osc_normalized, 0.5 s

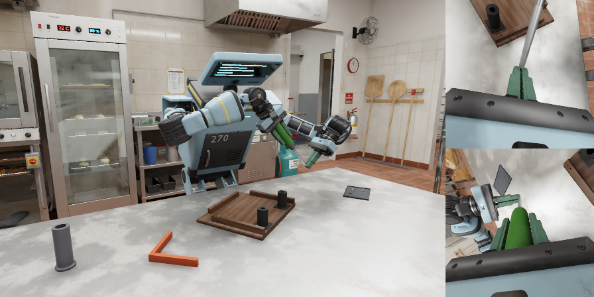R 484 45 255, 11 63 -77, -5 -77 -64, 34. L 502 154 138, -13 -64 -76, -98 19 1, 2. Base. Camera 1323 -665 421, -87 45 -19, 46 89 -1

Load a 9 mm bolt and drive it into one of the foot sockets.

[0.000, 0.000, 0.000, 0.000, 0.000, 0.000, 0.57, -0.002, -0.025, 0.032, 0.000, 0.000, 0.000, 0.93, 0.000, 0.000, 0.000]
